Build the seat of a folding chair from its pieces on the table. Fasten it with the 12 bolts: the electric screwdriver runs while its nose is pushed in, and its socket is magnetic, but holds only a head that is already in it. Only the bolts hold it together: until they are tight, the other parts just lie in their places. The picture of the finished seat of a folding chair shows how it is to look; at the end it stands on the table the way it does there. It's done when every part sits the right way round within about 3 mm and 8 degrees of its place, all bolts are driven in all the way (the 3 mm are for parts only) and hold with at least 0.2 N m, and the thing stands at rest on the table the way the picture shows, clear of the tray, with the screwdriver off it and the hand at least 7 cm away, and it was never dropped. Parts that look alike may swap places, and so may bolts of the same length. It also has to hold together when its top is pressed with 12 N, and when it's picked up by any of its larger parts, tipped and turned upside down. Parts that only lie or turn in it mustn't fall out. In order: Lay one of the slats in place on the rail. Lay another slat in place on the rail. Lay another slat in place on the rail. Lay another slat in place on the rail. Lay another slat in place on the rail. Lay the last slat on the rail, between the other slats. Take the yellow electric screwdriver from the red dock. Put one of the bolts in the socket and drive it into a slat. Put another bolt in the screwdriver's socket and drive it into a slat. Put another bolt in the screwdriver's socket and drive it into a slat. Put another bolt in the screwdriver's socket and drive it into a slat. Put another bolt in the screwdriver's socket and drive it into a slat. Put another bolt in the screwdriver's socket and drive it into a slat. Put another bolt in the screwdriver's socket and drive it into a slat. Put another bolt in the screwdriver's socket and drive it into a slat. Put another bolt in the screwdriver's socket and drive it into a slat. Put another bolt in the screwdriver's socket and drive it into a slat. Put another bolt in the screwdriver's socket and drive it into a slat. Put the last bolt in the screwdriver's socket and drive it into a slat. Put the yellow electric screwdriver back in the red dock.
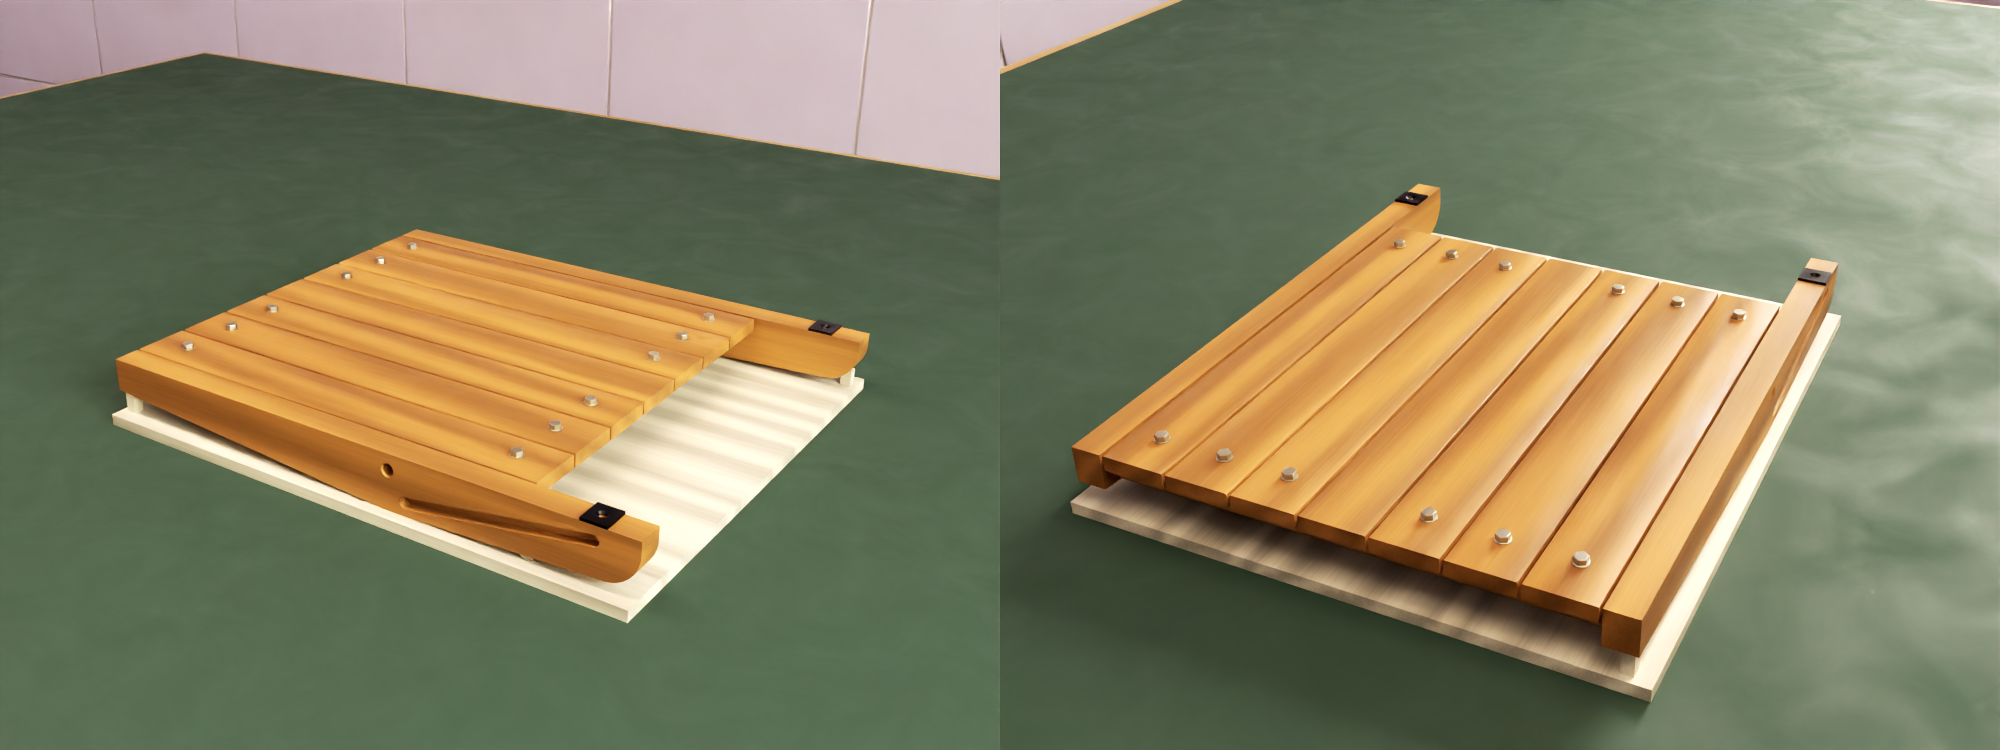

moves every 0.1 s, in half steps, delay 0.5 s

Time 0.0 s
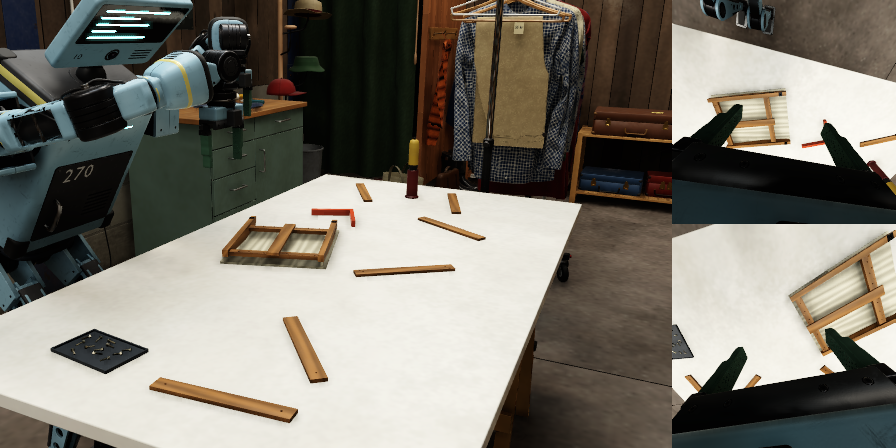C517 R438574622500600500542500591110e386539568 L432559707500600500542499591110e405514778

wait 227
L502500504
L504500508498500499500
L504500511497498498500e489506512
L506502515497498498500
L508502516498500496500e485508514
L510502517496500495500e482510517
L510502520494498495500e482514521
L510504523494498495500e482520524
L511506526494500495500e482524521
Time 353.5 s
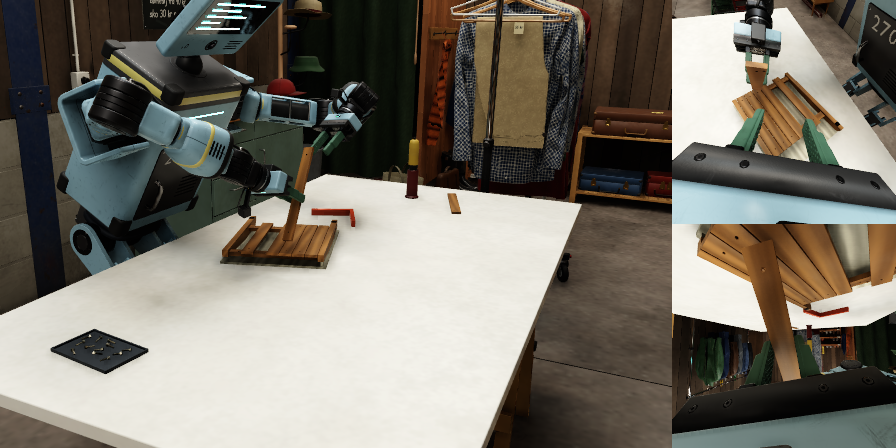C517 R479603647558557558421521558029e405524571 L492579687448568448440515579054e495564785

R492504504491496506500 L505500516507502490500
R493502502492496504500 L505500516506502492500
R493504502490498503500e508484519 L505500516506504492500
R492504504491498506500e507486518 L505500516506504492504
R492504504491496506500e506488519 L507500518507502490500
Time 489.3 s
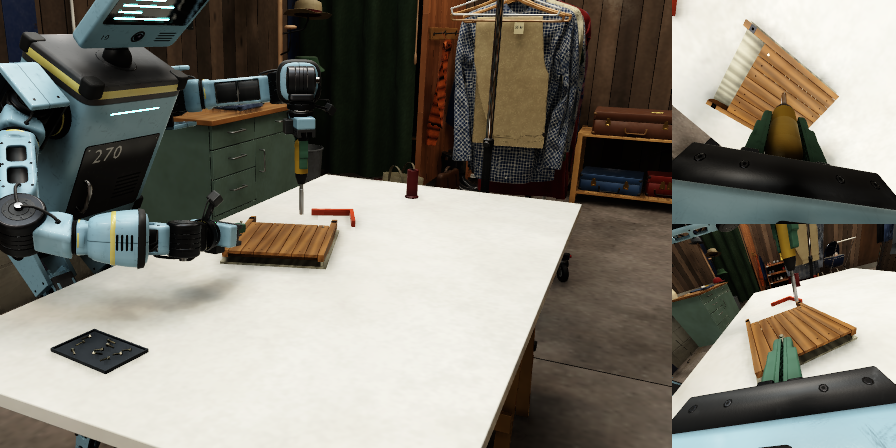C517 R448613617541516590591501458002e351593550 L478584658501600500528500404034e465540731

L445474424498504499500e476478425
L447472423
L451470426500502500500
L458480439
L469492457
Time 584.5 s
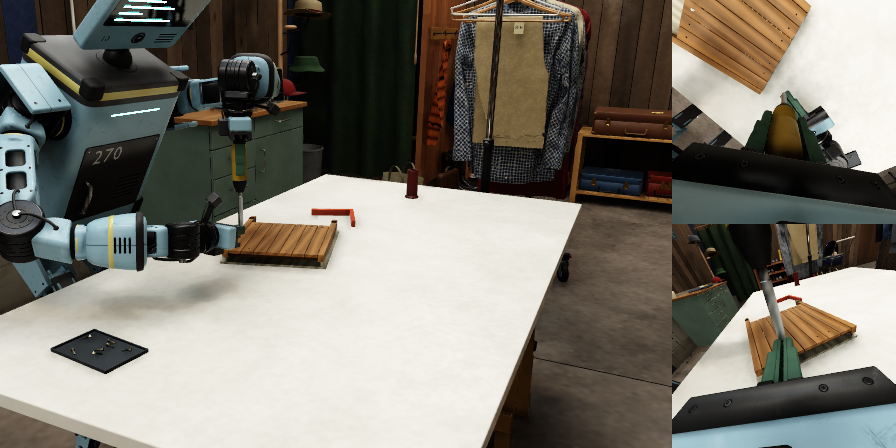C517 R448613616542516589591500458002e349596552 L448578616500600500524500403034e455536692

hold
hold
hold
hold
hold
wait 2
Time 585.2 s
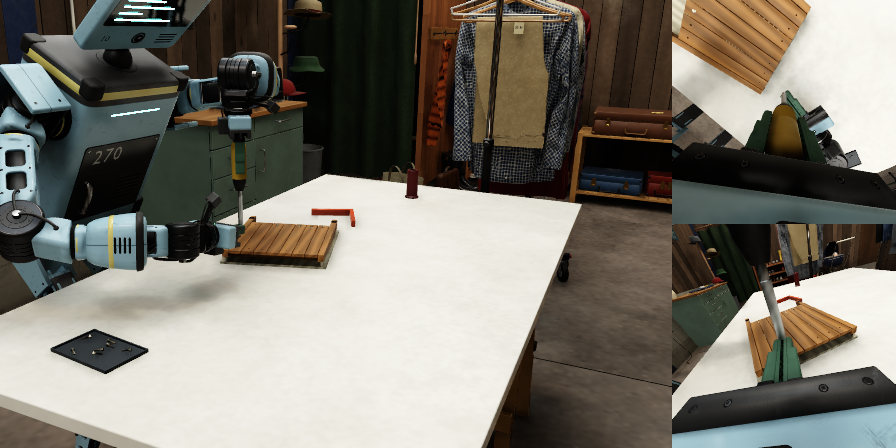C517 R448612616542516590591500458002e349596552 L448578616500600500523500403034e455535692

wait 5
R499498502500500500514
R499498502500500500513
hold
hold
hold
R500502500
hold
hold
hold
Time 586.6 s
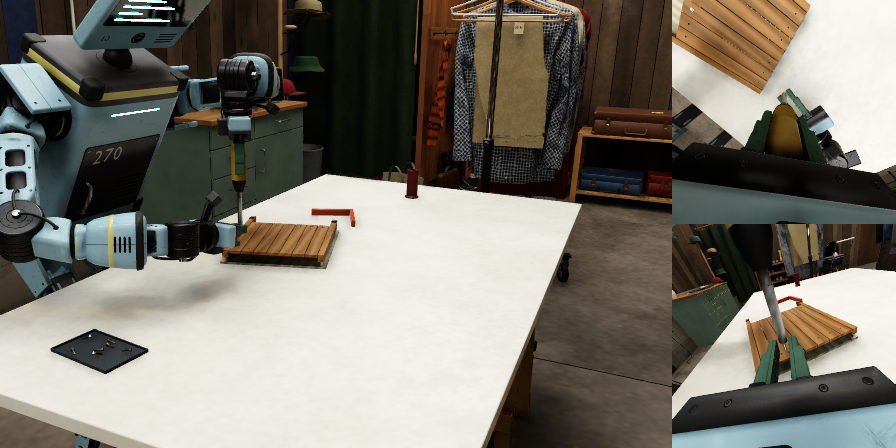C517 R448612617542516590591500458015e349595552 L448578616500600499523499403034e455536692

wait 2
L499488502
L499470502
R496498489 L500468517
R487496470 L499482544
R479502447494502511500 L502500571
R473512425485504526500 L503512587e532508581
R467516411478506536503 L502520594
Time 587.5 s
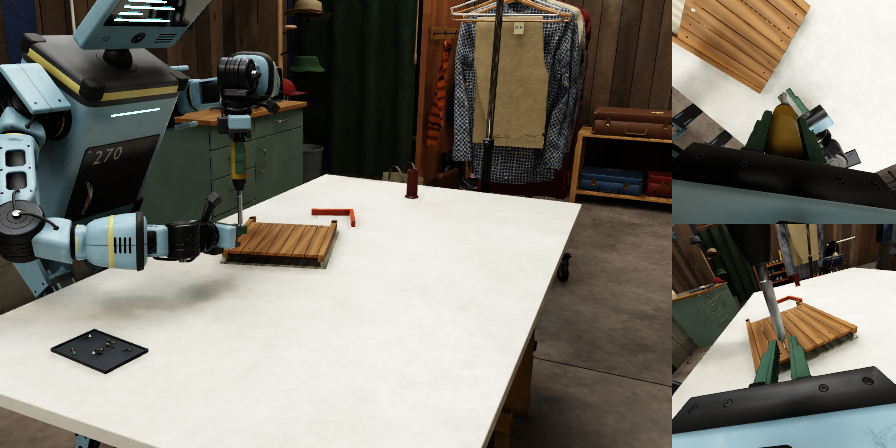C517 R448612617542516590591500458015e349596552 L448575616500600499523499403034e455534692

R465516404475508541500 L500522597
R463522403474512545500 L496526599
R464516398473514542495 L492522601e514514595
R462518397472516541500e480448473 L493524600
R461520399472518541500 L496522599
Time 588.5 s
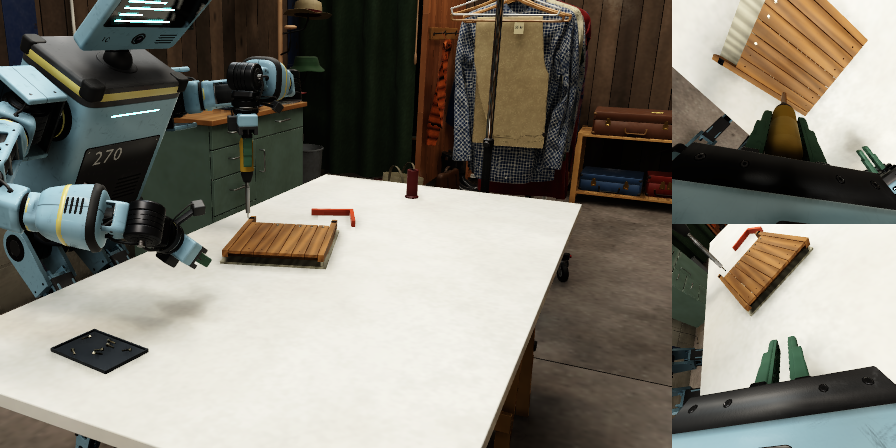C517 R432618573533565568572529438013e338571538 L446582662501600499523499403034e464539736

R461516399467526531494 L499508534
R464518398467528528500 L500504517
R465514397465528527500
R464510401466528522500
R469510414468524519500e504486498
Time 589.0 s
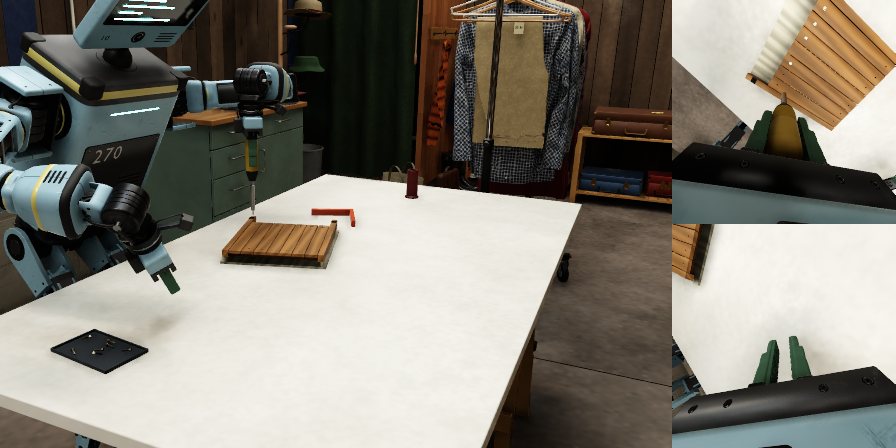C517 R419624542517591537542527414016e335563535 L446588685500600499523499403034e460544759

R475508434475520514500
R487504458483512510500
R494502478489506504500
R498502493
hold
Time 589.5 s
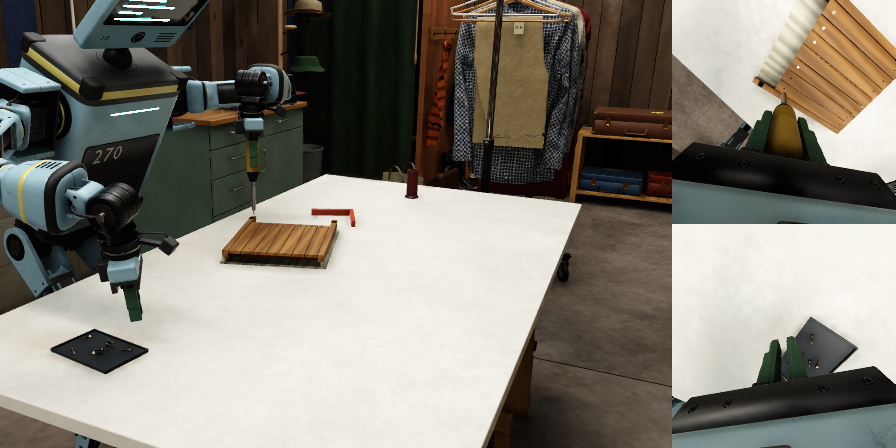C517 R410628516502600506515505401010e336560535 L446588686500600499523499403034e459545761

hold
hold
hold
hold
hold
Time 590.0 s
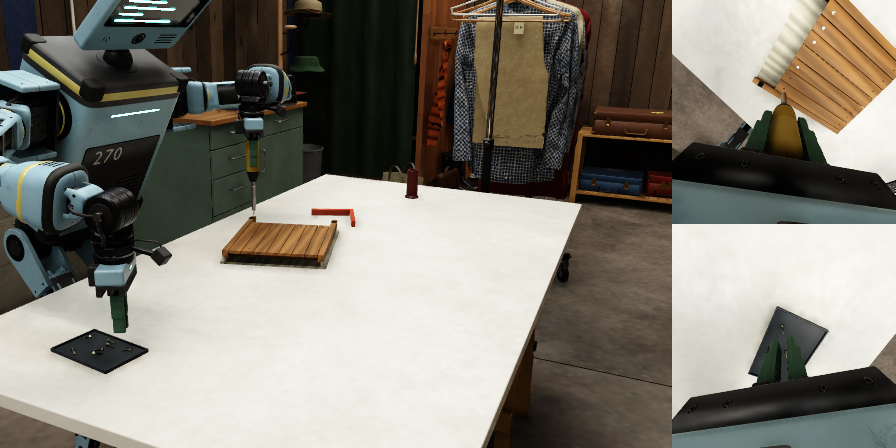C517 R409628512500600499511499401010e336559535 L446588686500600499523499403034e459545761

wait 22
R500512500500504500500 L503506500
R499528502500508500500 L504518501e498502503
R499540502500510500500 L503524502
R499542502500510500500 L502520501
R499536502500508500500 L499516502
R500522500 L500510500
R501514498 L500508500
R500510500 L500508500
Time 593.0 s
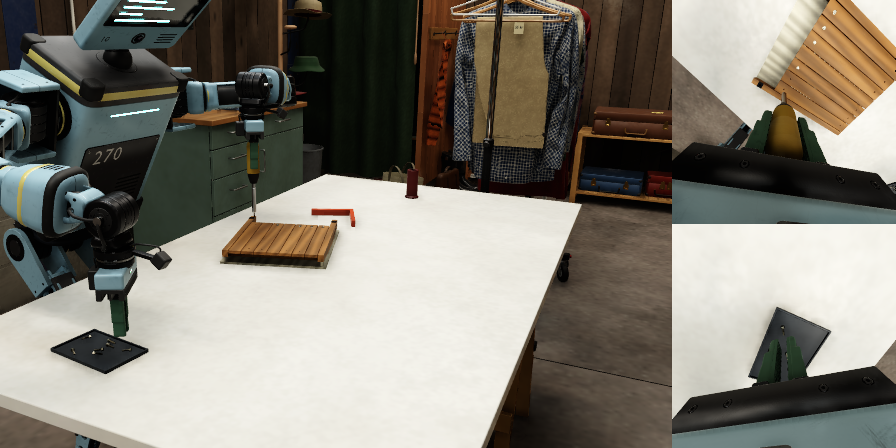C517 R409632512500600499507499400010e337560535 L447591686500600499523499403034e459546762

R500504500 L502506501
L503506500
L503508500
L503510500
hold
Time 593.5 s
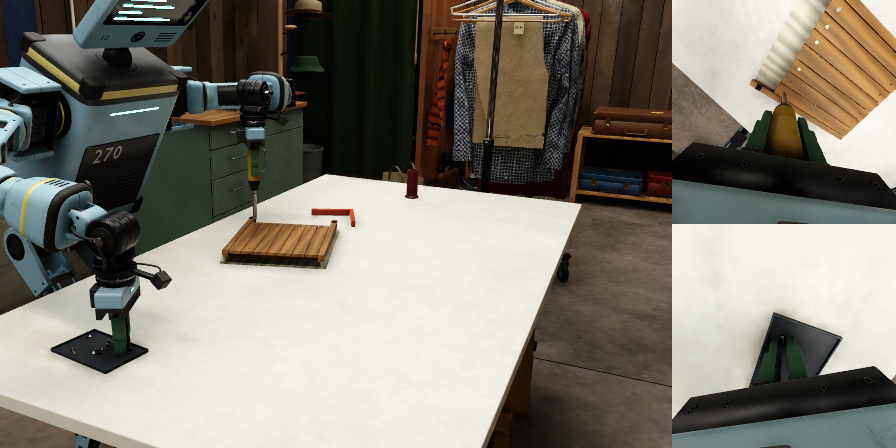C517 R409639512500600499502499400010e338563536 L447595686500600499523499403034e459548762

L502508501
hold
L498506499
hold
L498496499
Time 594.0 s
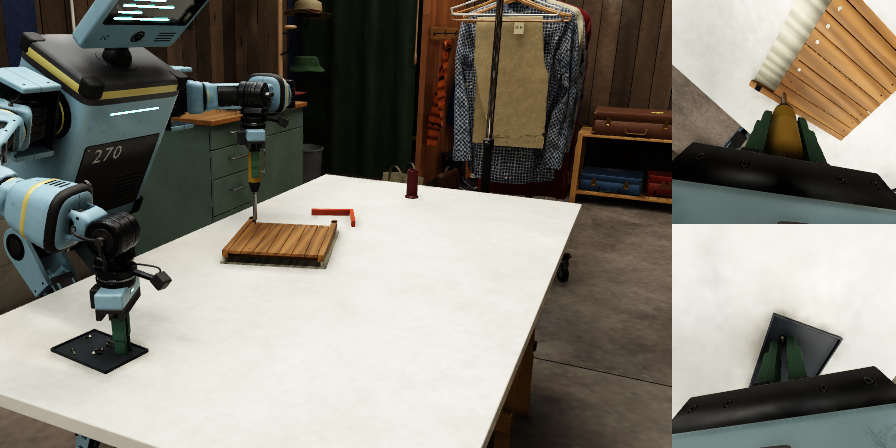C517 R409639512500600499502499400010e338563536 L448596686500600499523499403034e459548762

hold
hold
hold
L500498500
hold
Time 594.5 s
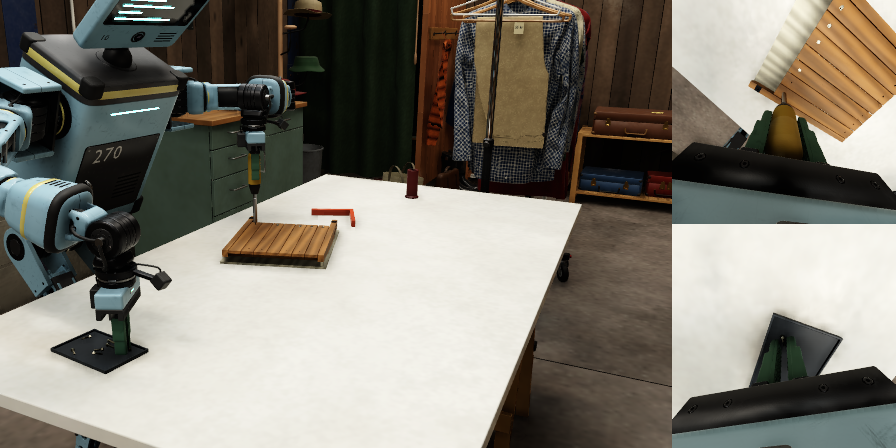C517 R409639512500600500502500400010e338563536 L447597686500600499523499403034e459549762

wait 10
R500504500500500500490 L500502500
L500506500
L500508500
L500510500
L502512501502502501500
hold
L501510498
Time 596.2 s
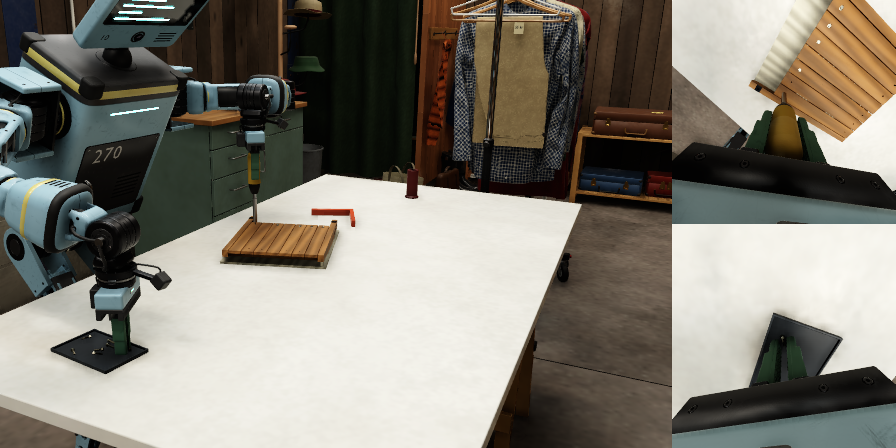C517 R409639513500600500502500400002e338563536 L447597686501600499523499403034e458549763

L501510498
R498492499
R498472499 L500510500
R503454510504496498500
R511452528511490496500
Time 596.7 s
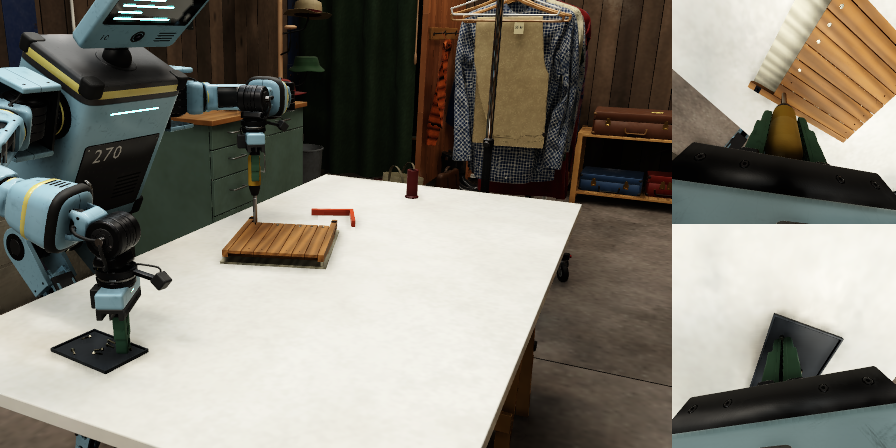C517 R409639513500600500502500400002e338563536 L447598686500600499523499403034e458550763

R519462549519484492500
R524478565524480488500
R527490575525478486500
R531492578525478484500
R532492581526478482500e500504500
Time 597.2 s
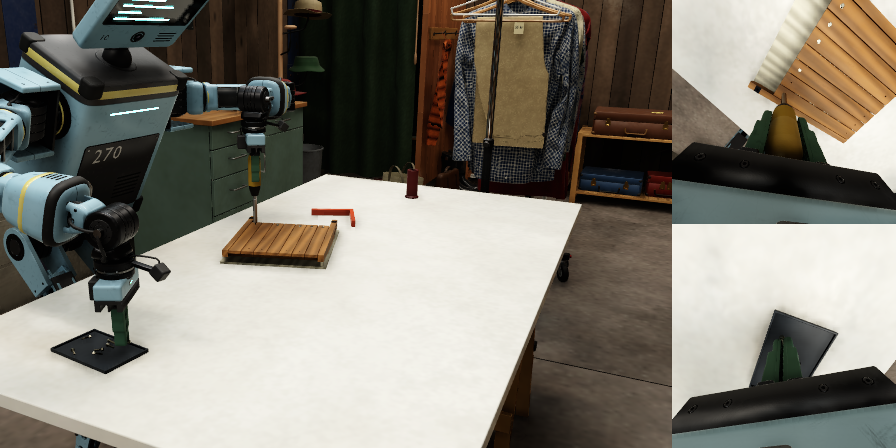C517 R409632514501600502504502400002e336560535 L447598686500600500523500403034e459550762

R535490581524478481500 L500510500
R534488578523478480500
R531488576524478478500
R531488573524480478500
R532488574522480477500
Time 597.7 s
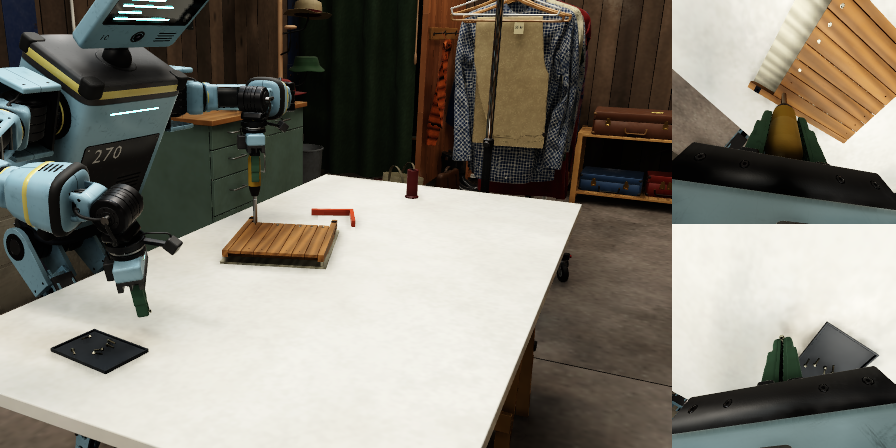C517 R416627533511596524525521405002e335562535 L447599686500600500523500403034e459550762

R530488577522482477500
R528488576522482474500
R528488576520482473500e505518506
R529488574520484473500 L500510500
R529488574520484473500
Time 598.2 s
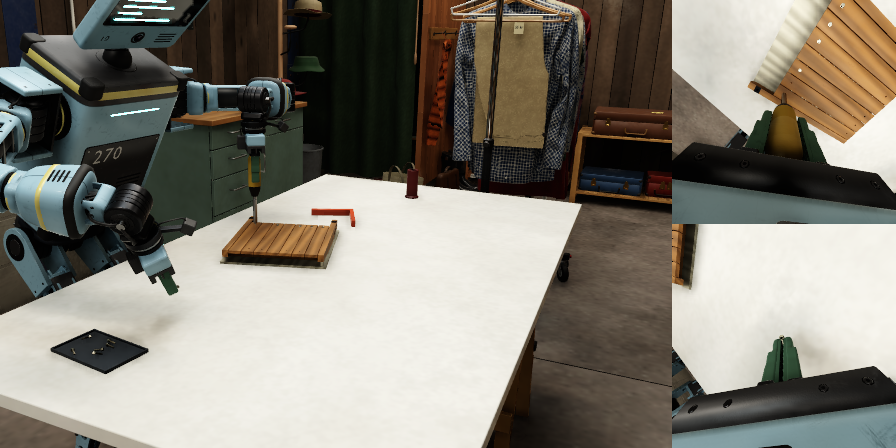C517 R424624554522585547548533419002e337566536 L447599686500600500523500403034e459550762

R528486576522484471500 L500508500
R528484576520486470500
R528486573520488470500
R527486575518490469500 L498508499
R527488575518490469500e517538520
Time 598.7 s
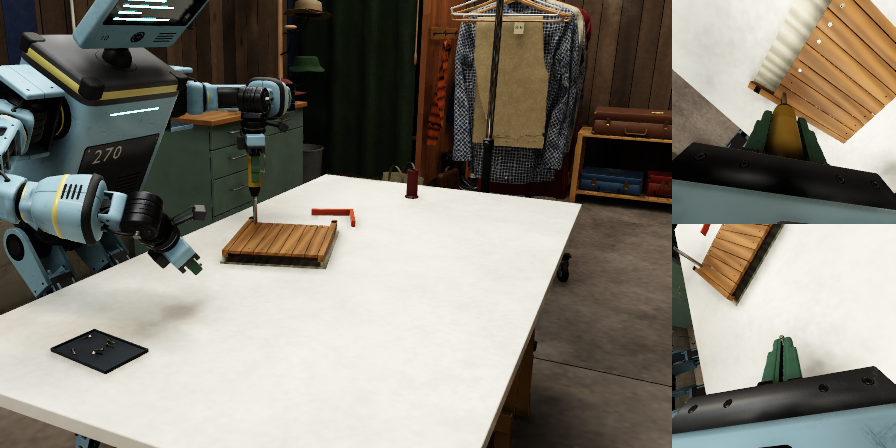C517 R432621575531567567569532435002e339572538 L447599686500600500523500403034e459550762

R528490573518490469500
R526488572518492469500 L501510498
R524486568517494470500
R524486558516496472500 L500510500
R519490544511498478500 L500510500
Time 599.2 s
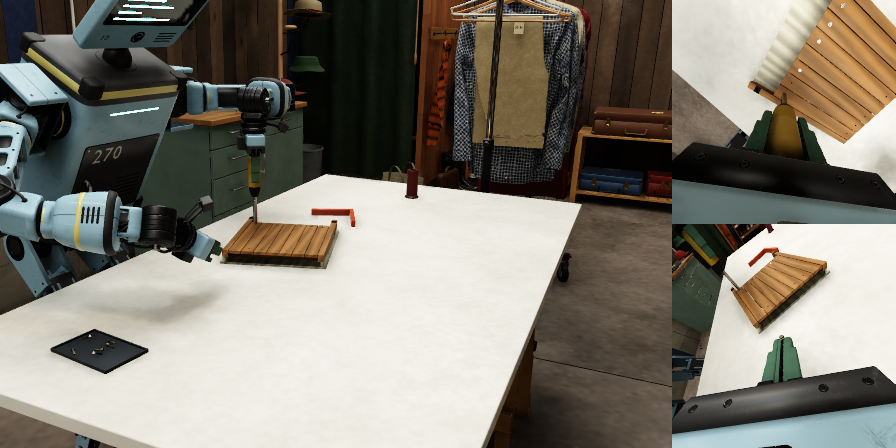C517 R440616598538541583585519451002e343583543 L447599686500600500523500403034e459550762

R513494530508498486500
R508496516503498492500
R504500505502500497500
L500510500
R500502500
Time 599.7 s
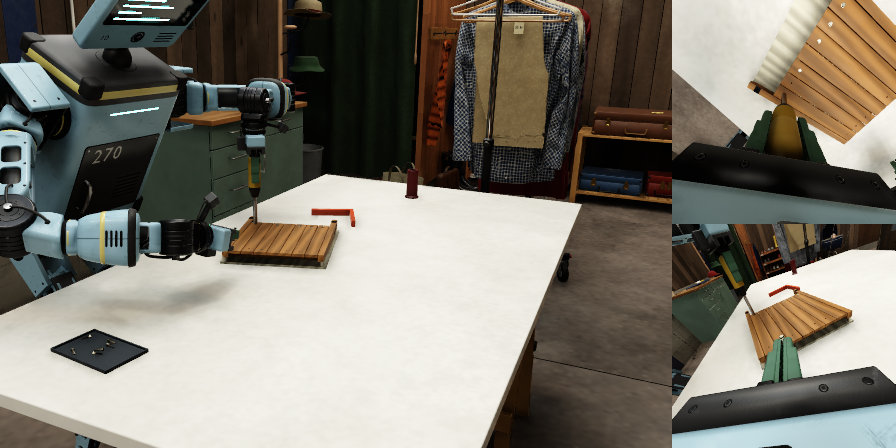C517 R446613613541520589590504457002e348595552 L447599686500600500523500403034e459550762

hold
hold
hold
hold
hold
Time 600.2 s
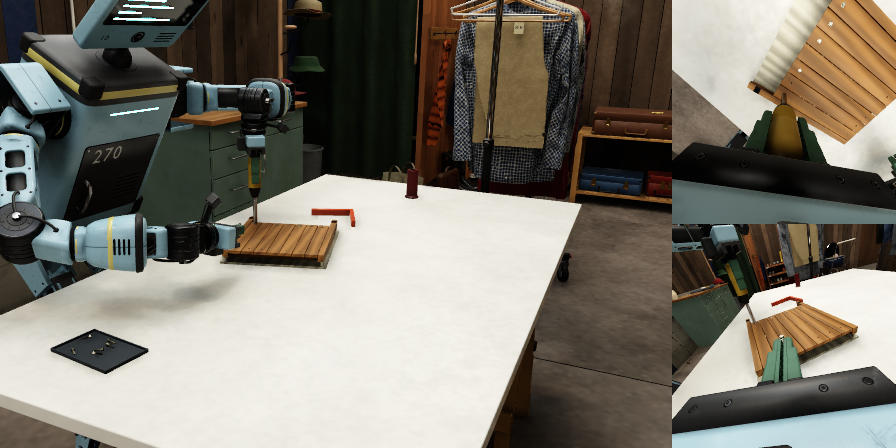C517 R448612616542515590591500458002e349597553 L447600686500600500523500403034e459550762

hold
hold
hold
hold
hold
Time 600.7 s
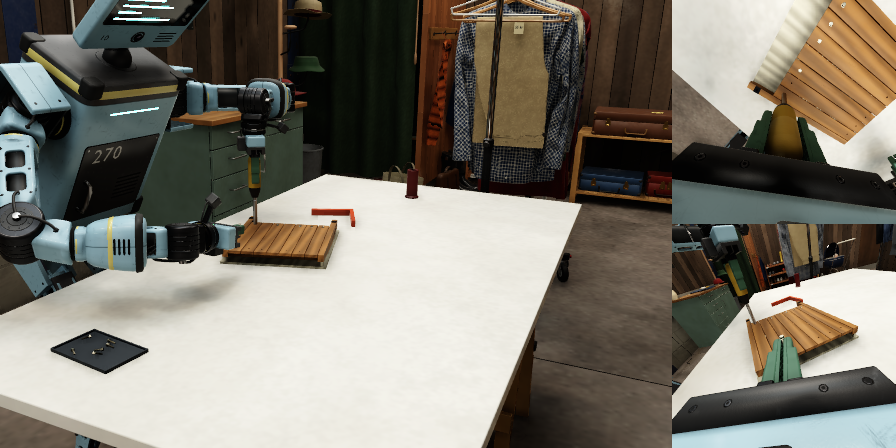C517 R448612616542515590591500458002e349597553 L447600686500600500523500403034e459550762

hold
hold
L500504500500498500500
L500494500500496500500
L500488500500492500500
L499486502500488500500
L499484502498490499500
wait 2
L500498500
hold
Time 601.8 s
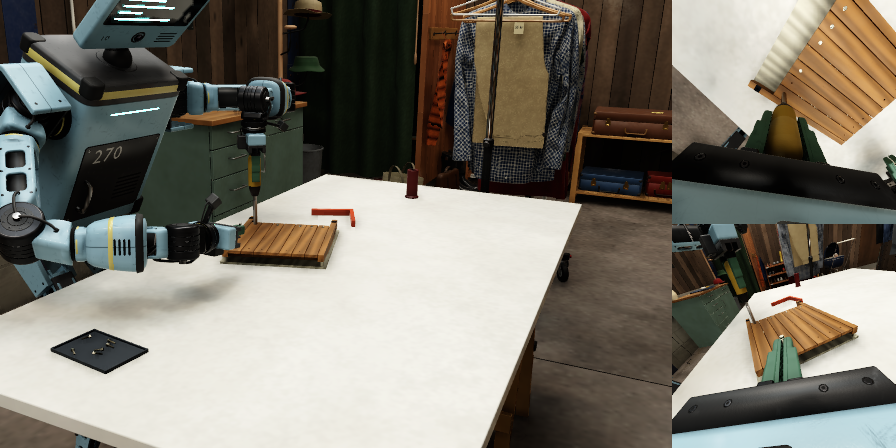C517 R448612616542515590591500458002e349597553 L447597686500600500529500404034e459549762

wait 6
L500490497
L498470496
L498460486
L499468472e512478467
Re501496496 L501476451
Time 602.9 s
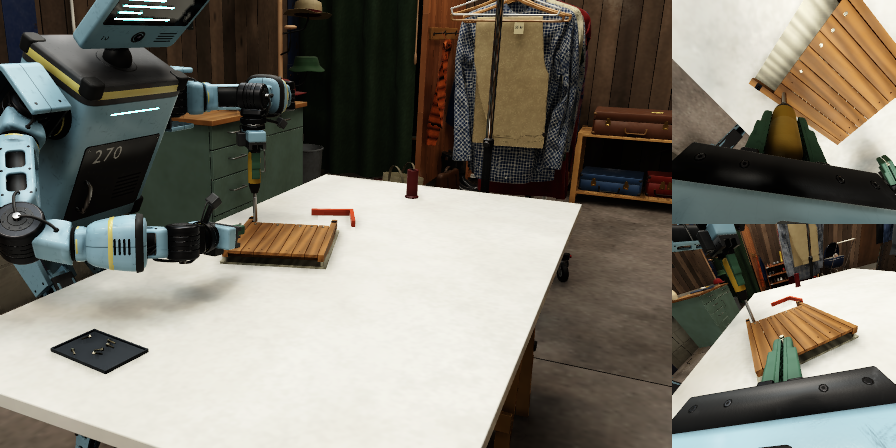C517 R448612616542515590591500458002e349597553 L447597686501600499530499405034e458549763

L502470427502502501500
L503464410500504500500
L501472406
L502474407498502499500
L505474409498504499500
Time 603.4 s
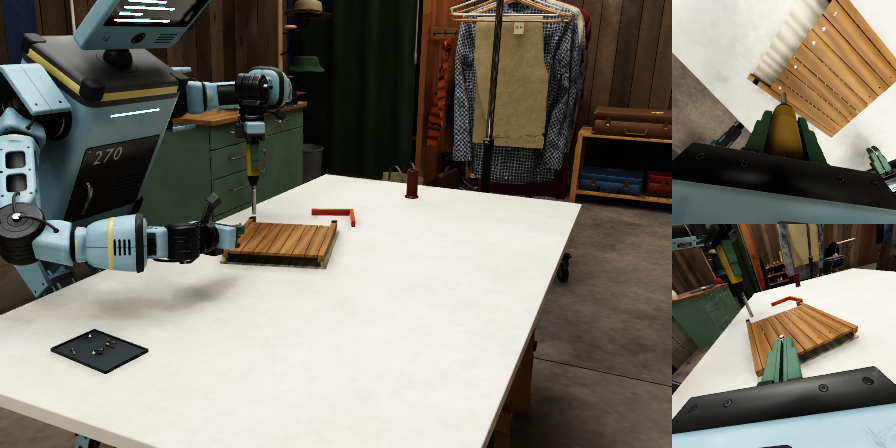C517 R447613617541515590591501458002e349597553 L447589680500600499530499405034e461545756

L507470408
L501468406500502500500
L498466406500504500500e484474408
L498466406
L499466407498502499500
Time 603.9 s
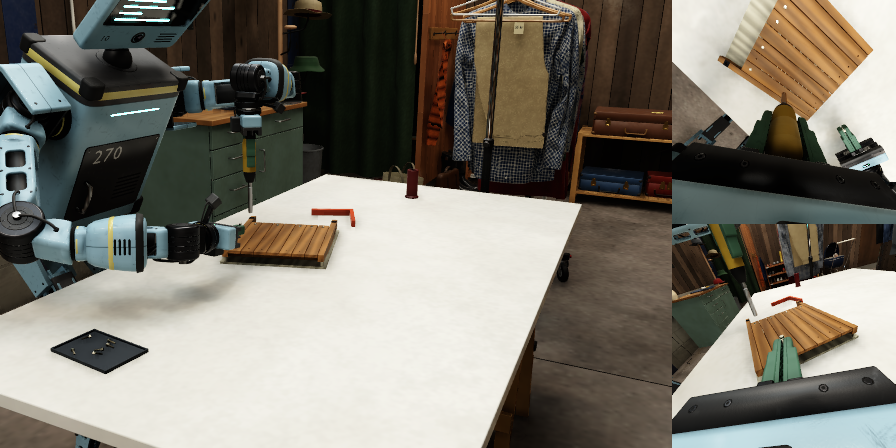C517 R448612616542515590591500458002e349596553 L448582655500600500527500404034e465540730

L498470409498502499500
L498480419498504499500
L499494442e474488448
L501504466
L502510487
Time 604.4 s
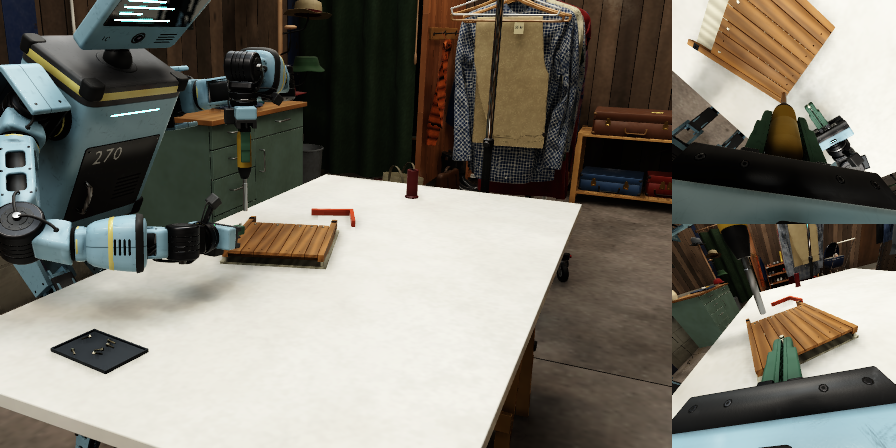C517 R448612616542515590591500458002e349596553 L448572627500600500524500403034e460534704

L501514498
L500512500
L500514500
L498514499
L498512499
